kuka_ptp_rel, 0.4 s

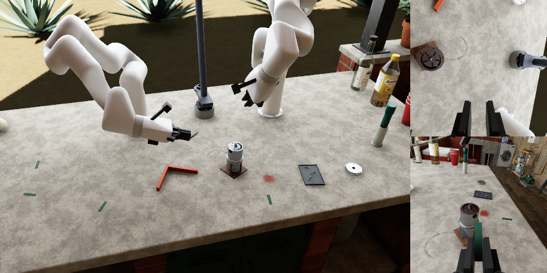R joints 72 -47 -79 154 45 40 -129, 420 -180 210, 14 95 -29, 99 -11 11, 9. L joints 38 5 -14 99 23 98 -58, 398 69 310, -46 -20 -87, -87 -11 49, 17. Camera 1367 -335 930, -77 19 -61, 24 97 0

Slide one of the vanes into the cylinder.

R: PTP_REL {A1 19.78, A2 -8.01, A3 -4.76, A4 -1.75, A5 10.34, A6 -14.73, A7 -9.05}
R: GRIP(0.3)
L: PTP_REL {A1 -1.68, A2 -1.98, A3 -1.18, A4 8.14, A5 10.05, A6 -9.67, A7 12.97}
